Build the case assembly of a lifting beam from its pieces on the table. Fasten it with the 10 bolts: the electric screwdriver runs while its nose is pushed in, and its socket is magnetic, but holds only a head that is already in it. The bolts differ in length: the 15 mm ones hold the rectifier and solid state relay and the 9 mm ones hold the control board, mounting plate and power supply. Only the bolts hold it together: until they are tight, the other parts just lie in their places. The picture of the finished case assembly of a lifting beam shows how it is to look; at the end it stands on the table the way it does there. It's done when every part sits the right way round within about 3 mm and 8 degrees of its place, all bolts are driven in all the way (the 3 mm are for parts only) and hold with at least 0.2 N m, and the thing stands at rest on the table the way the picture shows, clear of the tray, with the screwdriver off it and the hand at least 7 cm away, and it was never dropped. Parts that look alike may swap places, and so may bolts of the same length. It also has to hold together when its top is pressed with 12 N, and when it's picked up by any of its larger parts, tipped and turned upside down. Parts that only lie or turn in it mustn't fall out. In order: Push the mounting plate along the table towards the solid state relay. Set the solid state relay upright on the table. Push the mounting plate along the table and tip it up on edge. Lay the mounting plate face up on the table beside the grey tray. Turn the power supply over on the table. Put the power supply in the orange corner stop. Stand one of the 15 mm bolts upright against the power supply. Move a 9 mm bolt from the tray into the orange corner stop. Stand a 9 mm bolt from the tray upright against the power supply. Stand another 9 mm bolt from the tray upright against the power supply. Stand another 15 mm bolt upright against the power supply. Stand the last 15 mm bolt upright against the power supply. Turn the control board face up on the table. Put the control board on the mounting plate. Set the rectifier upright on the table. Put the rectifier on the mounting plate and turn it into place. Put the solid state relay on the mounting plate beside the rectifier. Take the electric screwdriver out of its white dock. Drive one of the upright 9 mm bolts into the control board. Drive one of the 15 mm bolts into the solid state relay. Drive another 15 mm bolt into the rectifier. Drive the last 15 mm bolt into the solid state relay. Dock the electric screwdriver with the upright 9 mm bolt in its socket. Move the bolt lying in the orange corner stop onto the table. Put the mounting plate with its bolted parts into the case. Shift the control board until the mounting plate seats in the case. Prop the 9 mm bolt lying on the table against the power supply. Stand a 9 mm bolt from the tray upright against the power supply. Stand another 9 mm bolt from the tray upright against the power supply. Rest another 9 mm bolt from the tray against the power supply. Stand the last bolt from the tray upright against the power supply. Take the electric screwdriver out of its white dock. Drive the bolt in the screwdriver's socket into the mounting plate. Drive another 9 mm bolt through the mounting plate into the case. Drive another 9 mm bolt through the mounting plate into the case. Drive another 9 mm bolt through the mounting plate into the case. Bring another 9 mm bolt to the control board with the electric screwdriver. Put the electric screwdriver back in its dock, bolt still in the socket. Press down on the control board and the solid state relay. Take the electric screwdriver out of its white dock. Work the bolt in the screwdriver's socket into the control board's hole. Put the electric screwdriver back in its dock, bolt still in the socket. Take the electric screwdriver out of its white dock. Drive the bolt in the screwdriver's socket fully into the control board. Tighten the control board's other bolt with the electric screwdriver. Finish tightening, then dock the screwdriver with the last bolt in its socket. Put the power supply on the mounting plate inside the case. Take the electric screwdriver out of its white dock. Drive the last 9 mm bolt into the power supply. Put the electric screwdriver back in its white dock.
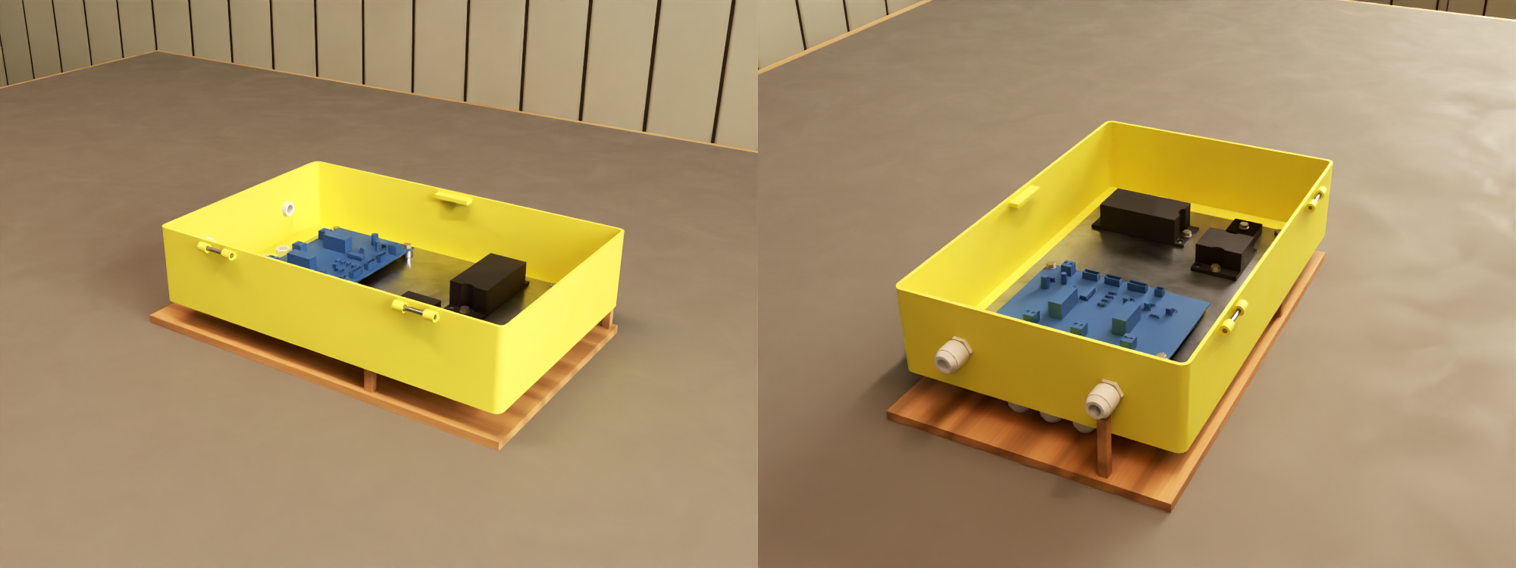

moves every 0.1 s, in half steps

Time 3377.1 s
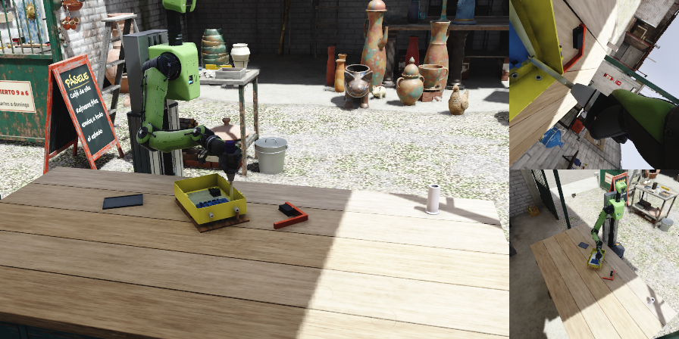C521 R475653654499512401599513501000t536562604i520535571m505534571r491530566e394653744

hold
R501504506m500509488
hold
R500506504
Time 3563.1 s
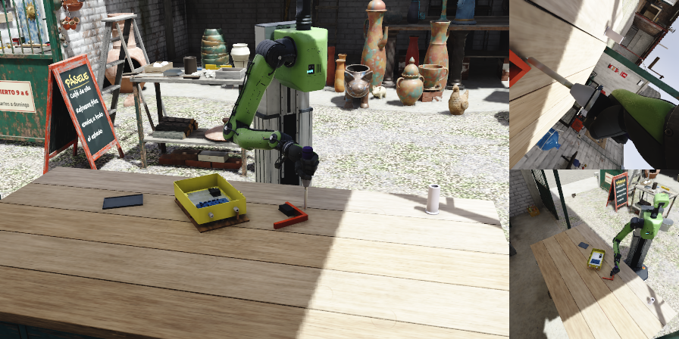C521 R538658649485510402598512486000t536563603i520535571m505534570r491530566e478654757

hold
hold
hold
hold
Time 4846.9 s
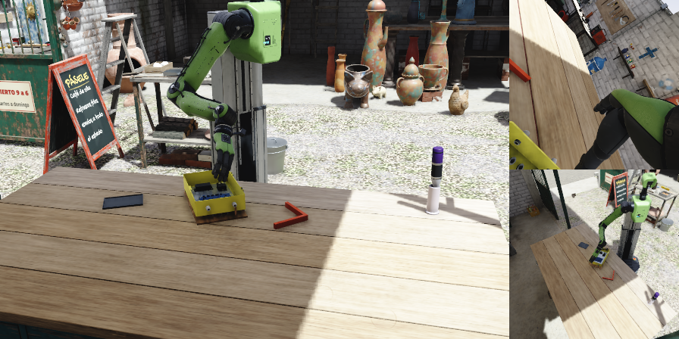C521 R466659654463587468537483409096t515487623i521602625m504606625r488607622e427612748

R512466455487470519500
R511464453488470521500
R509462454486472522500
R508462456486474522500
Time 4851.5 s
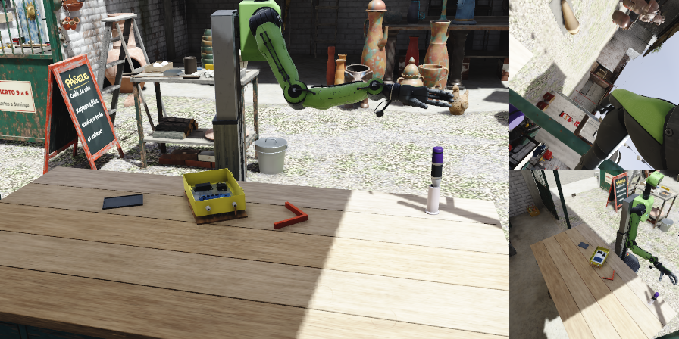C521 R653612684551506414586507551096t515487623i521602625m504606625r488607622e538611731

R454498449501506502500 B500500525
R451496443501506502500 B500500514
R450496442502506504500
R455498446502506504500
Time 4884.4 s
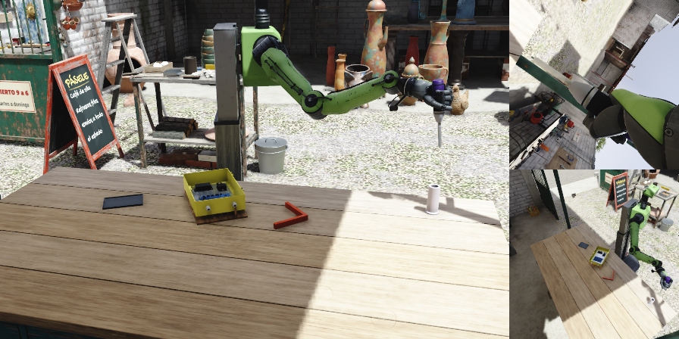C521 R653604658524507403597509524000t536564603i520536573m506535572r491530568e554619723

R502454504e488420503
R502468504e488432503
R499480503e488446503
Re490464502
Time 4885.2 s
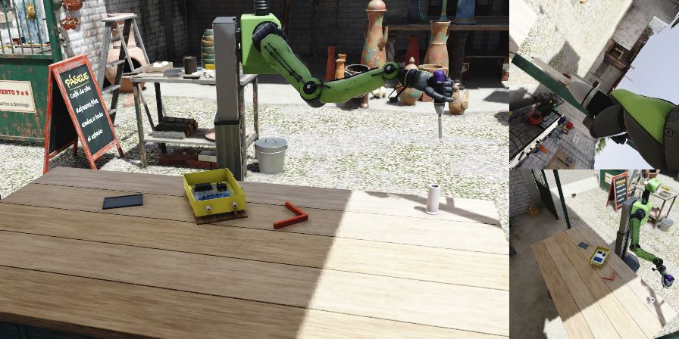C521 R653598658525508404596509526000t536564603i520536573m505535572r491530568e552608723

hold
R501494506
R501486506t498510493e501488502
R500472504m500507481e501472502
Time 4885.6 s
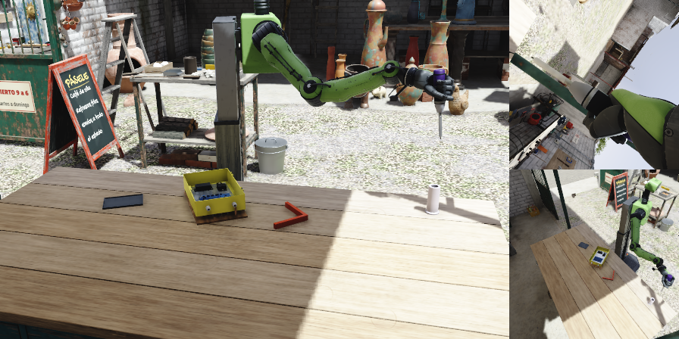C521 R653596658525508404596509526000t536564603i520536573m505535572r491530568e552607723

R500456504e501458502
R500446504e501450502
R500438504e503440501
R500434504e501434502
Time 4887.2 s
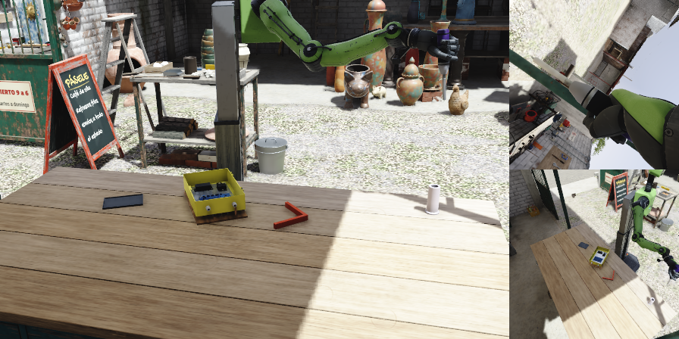C521 R653565658525508404596509526000t536564603i520536573m506535572r491530568e552574723

hold
hold
R503502516501498502500t497510494
R510512535500494504500
R517522559499490507500
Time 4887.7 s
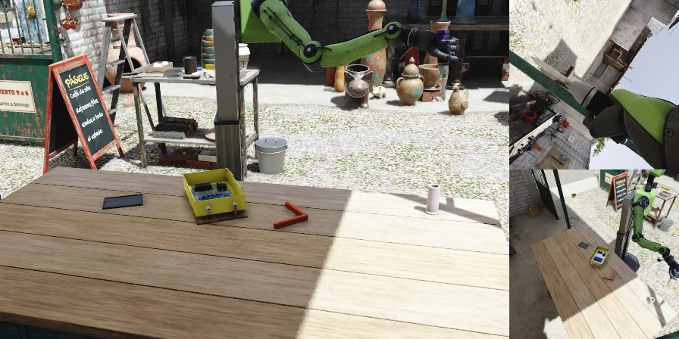C521 R654566660527508404596510528000t536564603i520536573m506535572r491530568e552576724

R520530575497486508500
R519536586497484508500
R516542594498482510500
R509544600498482510500
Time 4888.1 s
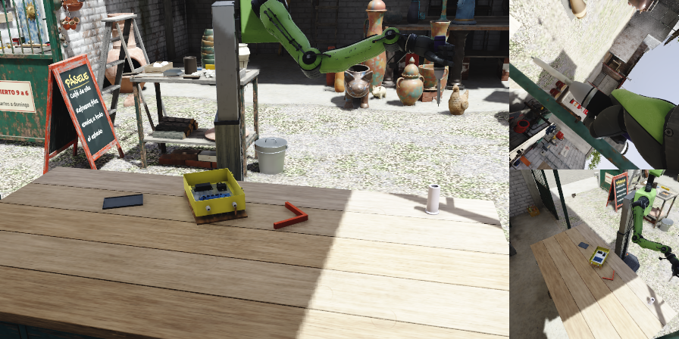C521 R658573677536507407591517537000t536564603i520536573m506535572r491530568e550583728

R504546602498482510500m499507481
R499546600499482507500
R493548598501482506500
R488550596501482506500
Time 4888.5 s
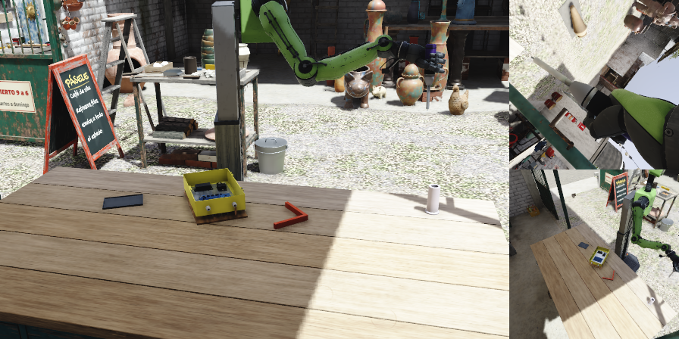C521 R658583697547507412585522548000t536564603i520536573m505535572r491530568e546591734

R482550597501482506500m500507481
R477550597503482505500t498510493r500509480
R473548597503482505500
R467548595502482504500
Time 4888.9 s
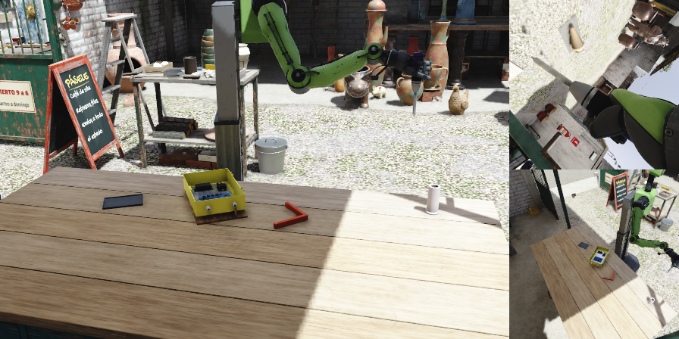C521 R654593716558509419578525558000t536564602i520536573m505534572r491530568e539600740

R464548592504482503500
R459550590504482503500
R455550592504484503500
R450550590505484502500
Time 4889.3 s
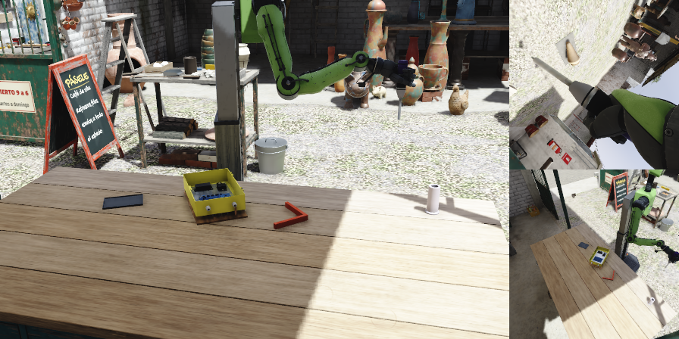C521 R647601731566510426570526566000t536564602i520536573m505534572r491530567e528607747

R448550587505484502500
R446550583505486502500r499509480
R443552580504486500500
R440552575504488500500
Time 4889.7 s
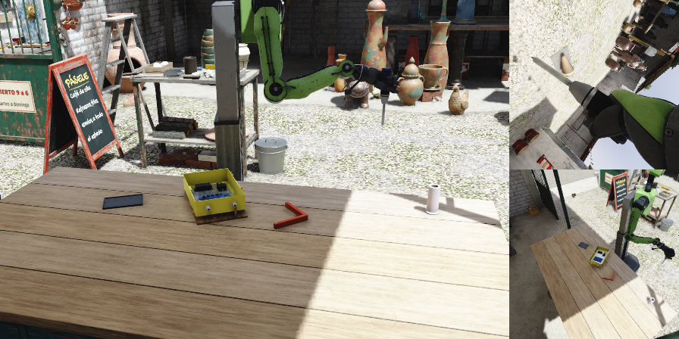C521 R636613750574513434562524575000t536564602i520535573m505534572r491530567e516613757

R438552569504490500500m501507481
R440548564504492500500
R443544553504494500500
R453536540504496500500m500507481
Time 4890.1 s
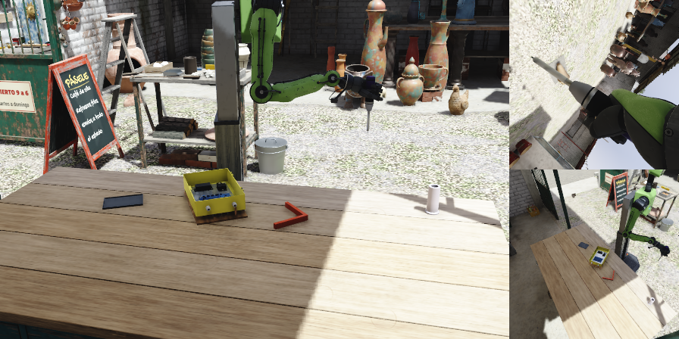C521 R625623763578514439557521579000t536564602i520535573m506534572r491530567e502616768

R461528530504498498500
R474518519
hold
hold
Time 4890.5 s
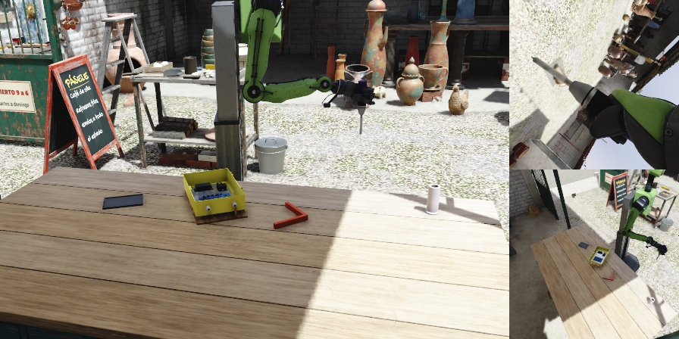C521 R620627768579514441557519580000t536564602i520535573m506534572r491530567e496616773

R497498499501500502500
hold
hold
B500500498
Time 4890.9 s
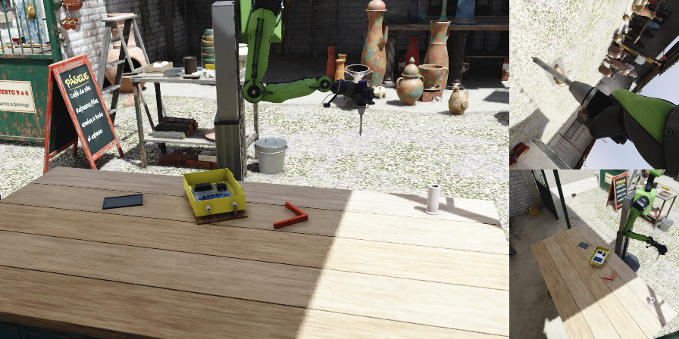C521 R619627767579514441557520580000t536564602i520535573m506534572r491530567e496616773

R496498495502500504500 B500500493
R492498488 B500500485
R490498478 B500500477
R487500473504500503500 B500500470
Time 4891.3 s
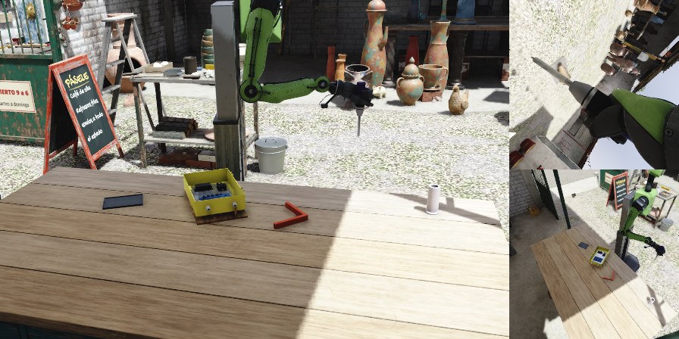C521 R615627759576515437560520577000t536564602i520535573m506534572r491530567e493615769

R486500471504500505500 B500500463
R488498475503500505500 B500500456
R489498476503500505500 B500500449
R487498477503500505500 B500500443
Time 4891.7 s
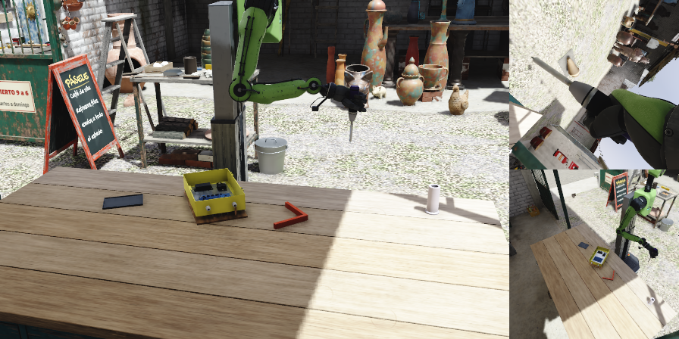C521 R603628738567519428569520569000t536564602i520535572m506534572r491530567e484613762

R486498480503500505500 B500500438
R487498482503502505500 B500500433
R488498484504502505500 B500500428
R489498485504502505500 B500500424
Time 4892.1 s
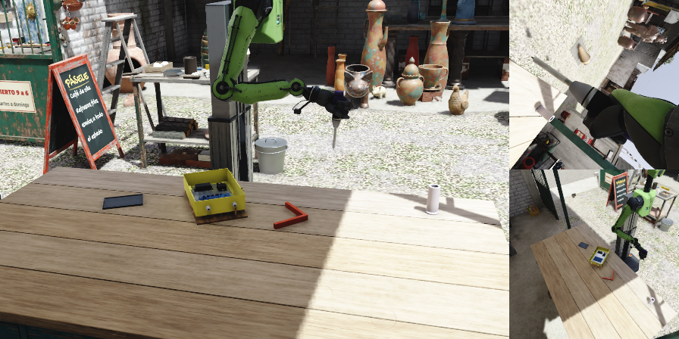C521 R580628715550522416581521554000t536564602i520535572m506534572r491530567e469610759

R488498488r499509481 B500500420
R488496488502502504500 B500500417
R489496492504502503500 B500500415
R490496494504502503500 B500500413
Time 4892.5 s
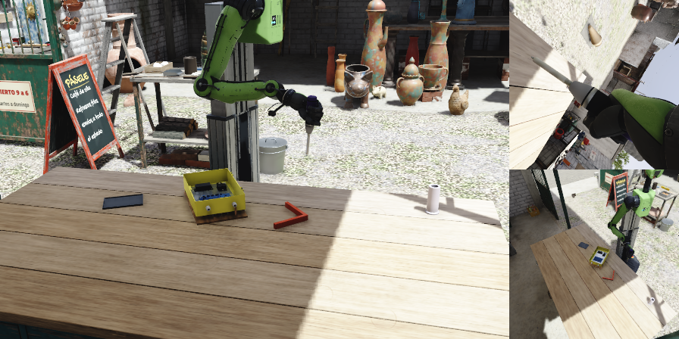C521 R548627696527524407592522533000t536564602i520535572m506534572r491530567e451608763

R492498497504502503500 B500500412
R493498499 B500500411
R494498501 B500500411
B500500411
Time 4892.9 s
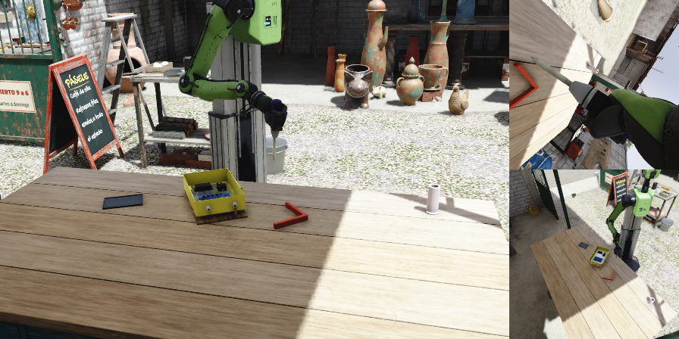C521 R512627686502525403597522508000t536564602i520535572m506534572r491530567e434607775

B500500414
R503498505 B500500416
R508498507500500500500 B500500419
R511498508500498500500m499507482 B500500422
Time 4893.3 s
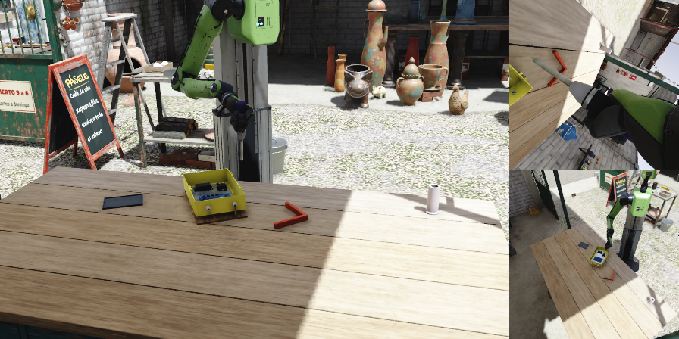C521 R478627686479524405596522485000t536565602i520535572m506534572r491530567e424608791

R512498507497498499500 B500500427
R514500507497498499500 B500500432
R514500507497498499500 B500500436
R516498506i502507479m500507482 B500500442
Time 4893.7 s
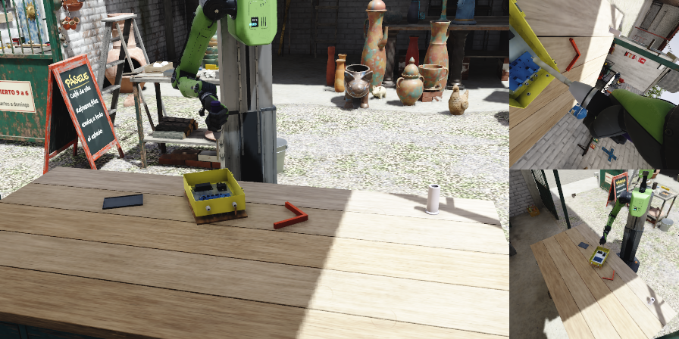C521 R454627692462522410592521467000t536564602i520535572m505534572r491530567e422610807

R518498505497498499500 B500500448
R521498503496498500500 B500500455
R524500504 B500500461
R526498503498500501500 B500500468
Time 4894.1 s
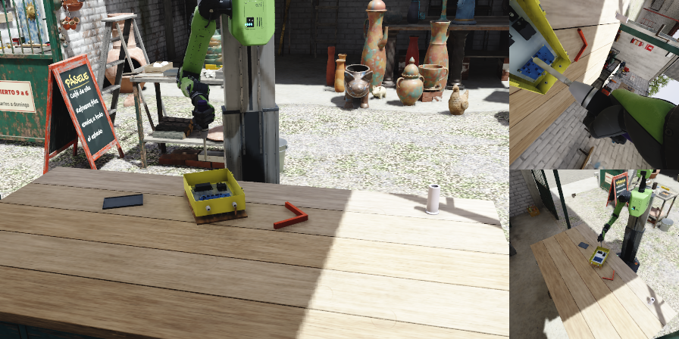C521 R442627697452519414587521455000t536564602i520535572m505534572r491530567e425612818

R527498501498498501500 B500500475
R526498499496498500500i501507479 B500500483
R528498498m500507482 B500500490
R528500498498500501500r499510481
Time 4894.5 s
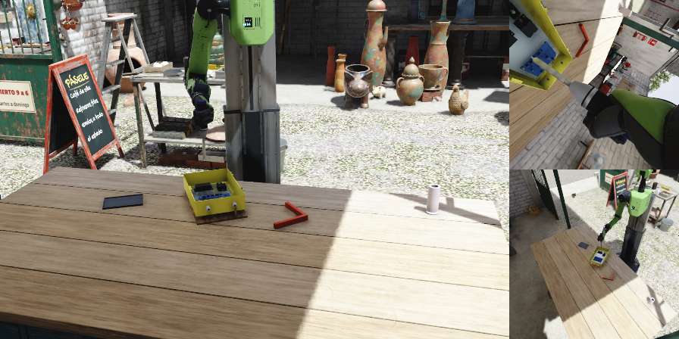C521 R441627699448516416585520451000t536565602i520535572m505534572r491530567e433614822

R525498497
R519498498500500500500
R513498500
hold
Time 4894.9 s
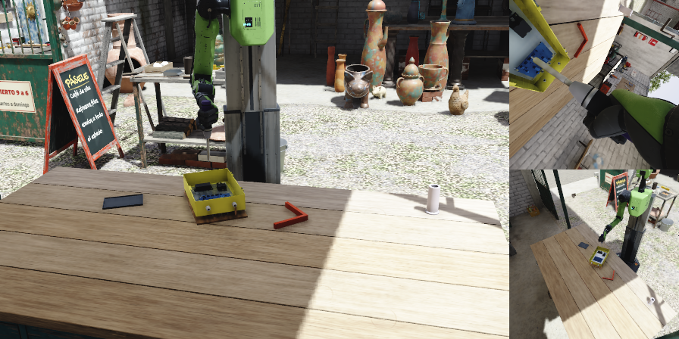C521 R445627698448515416585520451000t536565602i520535572m505534572r491530567e439616821

hold
hold
hold
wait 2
R501498502m501507482
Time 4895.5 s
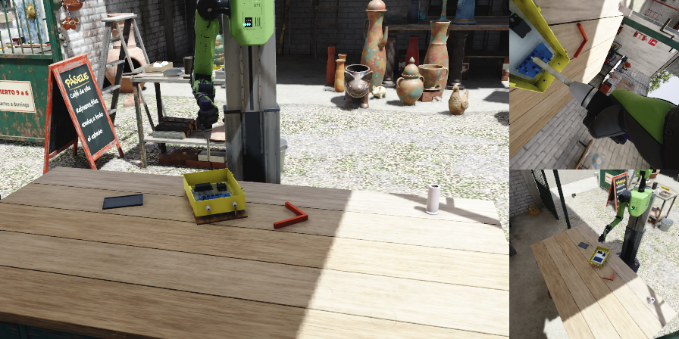C521 R445627698448515416585520451000t536565602i520535572m506534572r491530567e439616822

hold
R500502500
R498520501m500507482
R497540499
R498556501
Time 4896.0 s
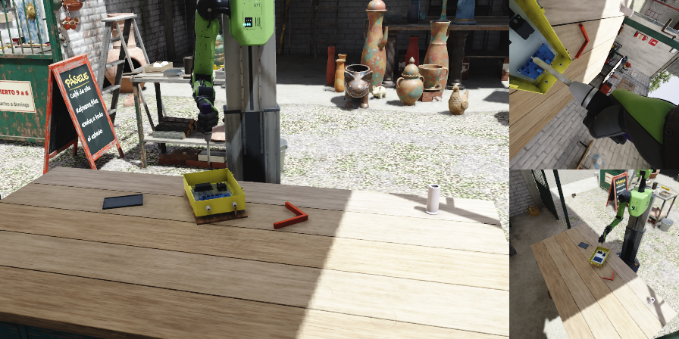C521 R445631698448515416585520451000t536565602i520535572m506534572r491530567e440616821

R499560503
R500558504
R500548504502500499500
R502536504
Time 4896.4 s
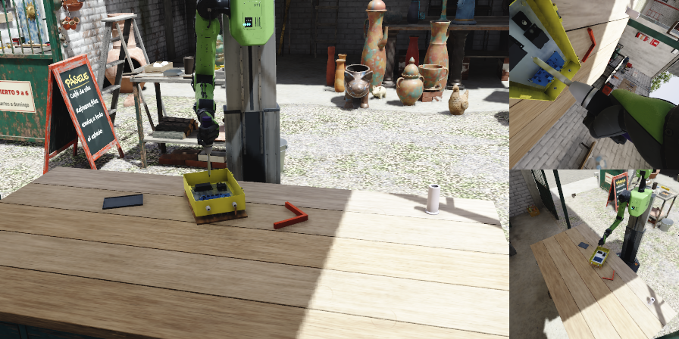C521 R445643698448515416585520451000t536565602i520535572m506534572r491530567e442616821

R501526502
R501520502
R499514503
R500508504
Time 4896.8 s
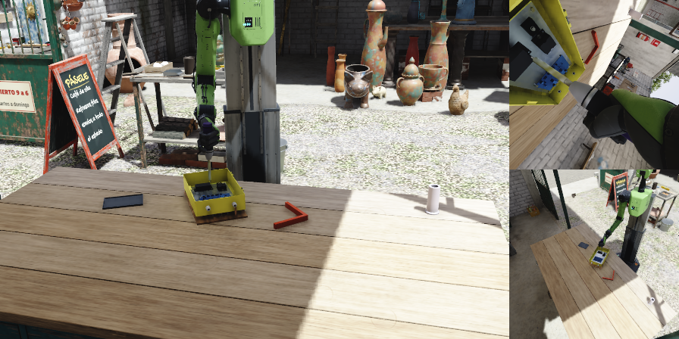C521 R445648698448515416585520451000t536565602i520535572m506534572r491530567e443617820

hold
R501498502
hold
hold
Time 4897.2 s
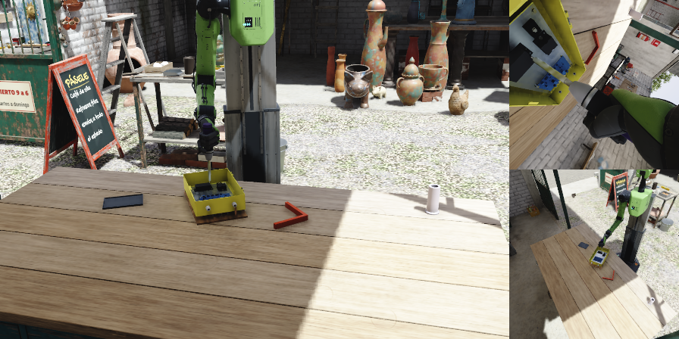C521 R445649698448515416585520451000t536565602i520535572m506534572r491530567e443617820

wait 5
Rm499507482
hold
hold
Ri501507479m500507482
hold
hold
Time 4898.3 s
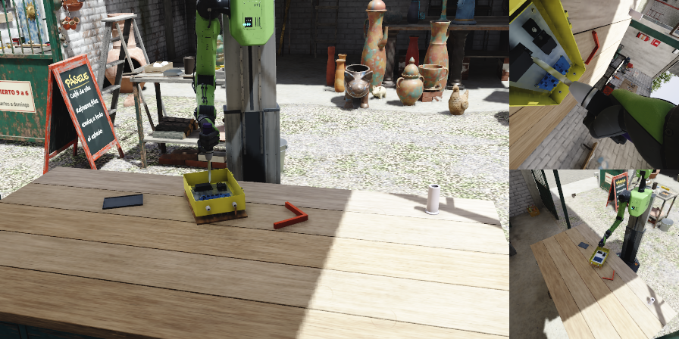C521 R445649698448515416585520451000t536565602i520535572m505534572r491530567e443617820

hold
hold
hold
hold
Rr500510482
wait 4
Rr499510482
hold
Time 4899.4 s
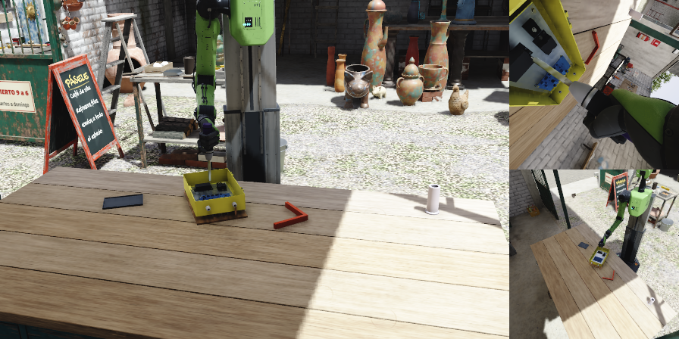C521 R445649698448515416585520451000t536565602i520535572m505534572r491530567e443617820

hold
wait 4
Rm501507482
hold
hold
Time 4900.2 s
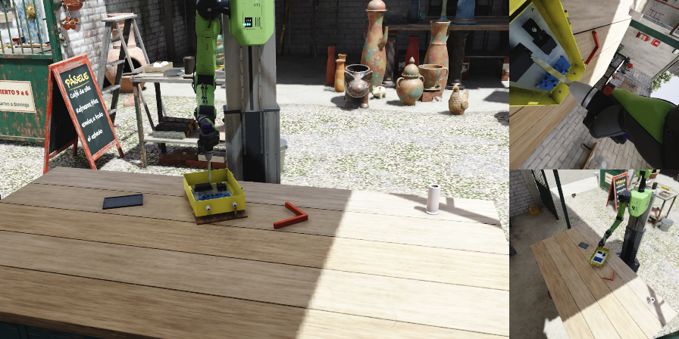C521 R445649698448515416585520451000t536565602i520535572m506534572r491530567e443617820

hold
hold
Rm500507482
Rr498510482
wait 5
Rr499510482
hold
hold
hold
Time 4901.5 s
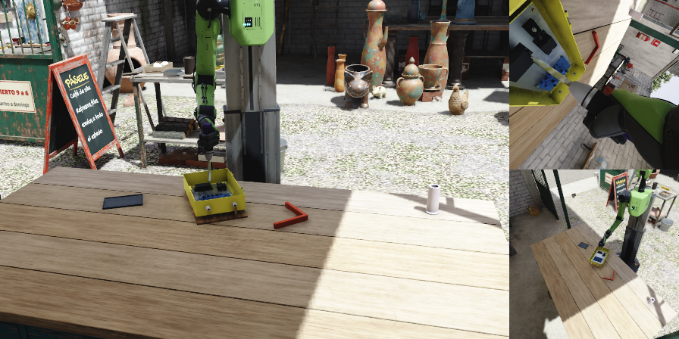C521 R445649698448515416585520451000t536565602i520535572m506534572r491530567e443617820

hold
hold
Rm500507482
hold
hold
Rr500510482
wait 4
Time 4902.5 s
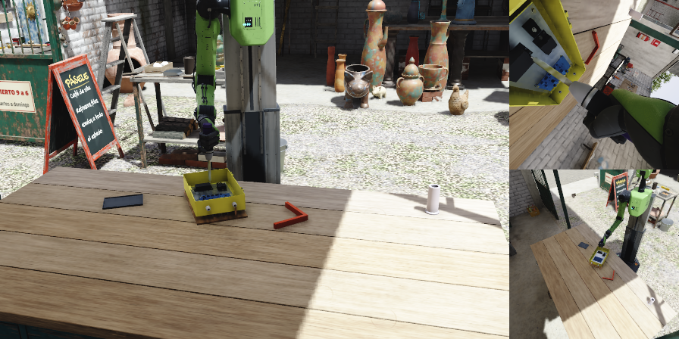C521 R445649698448515416585520451000t536565602i520535572m506534572r491530567e443617820

hold
Rm499507483
Rr499510482
hold
hold
hold
hold
Rm500507483
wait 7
Rr498510481
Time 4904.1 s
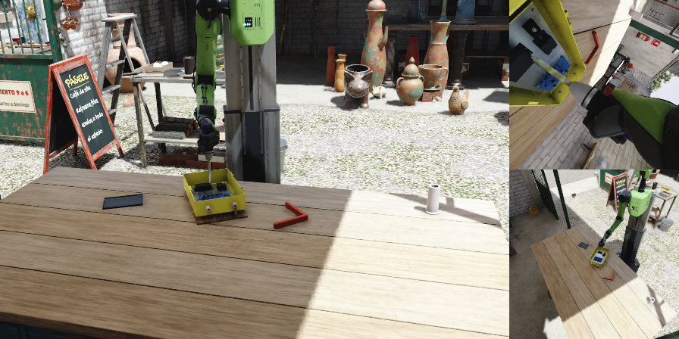C521 R445649698448515416585520451000t536565602i520535572m505534572r491530567e443617820

Rm501507482
hold
hold
hold
Rr499510482
hold
hold
Rm500507482
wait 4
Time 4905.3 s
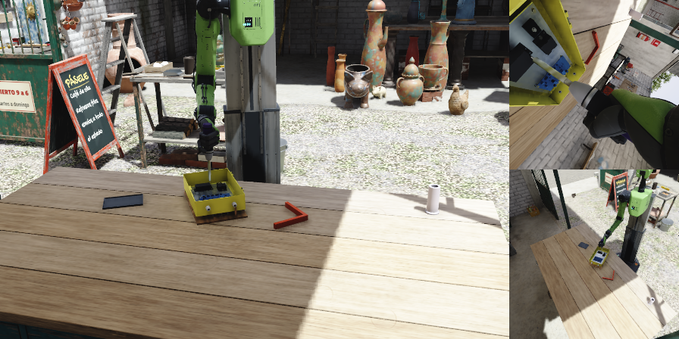C521 R445649698448515416585520451000t536565602i520535572m506534572r491530567e443617820

hold
hold
hold
Rr500510482
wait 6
Rm499507482
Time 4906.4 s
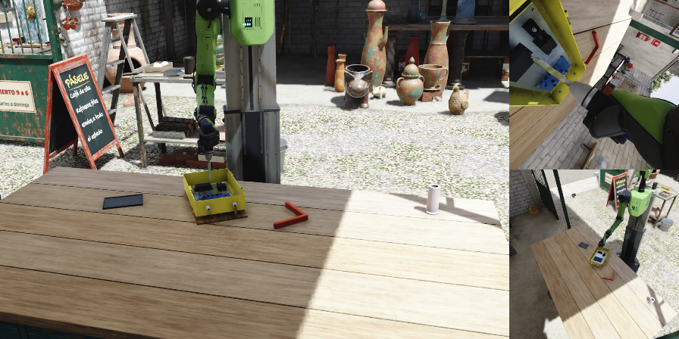C521 R445649698448515416585520451000t536565602i520535572m505534572r491530567e443617820

Rr499510482
hold
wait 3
Rm500507482
hold
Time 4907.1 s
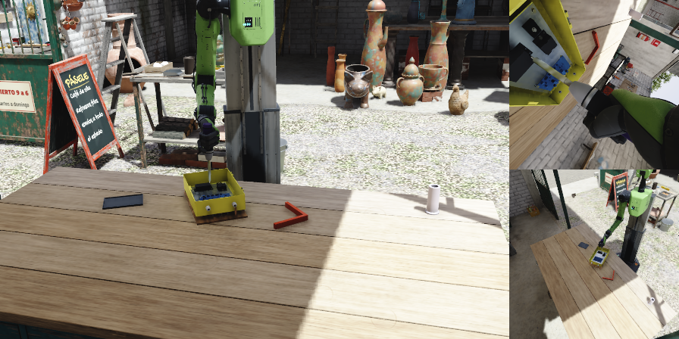C521 R445649698448515416585520451000t536565602i520535572m505534572r491530567e443617820

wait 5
Rr498510481
hold
hold
Rm501507482
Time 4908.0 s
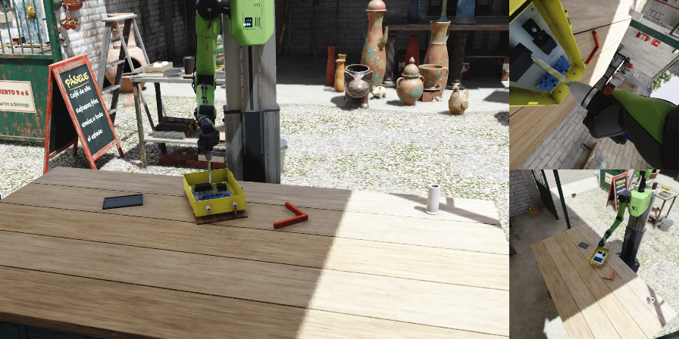C521 R445649698448515416585520451000t536565602i520535572m505534572r491530567e443617820

hold
Rr499510482
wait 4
Rm500507482
hold
hold
R505502502
R509506505500500500500r500510482
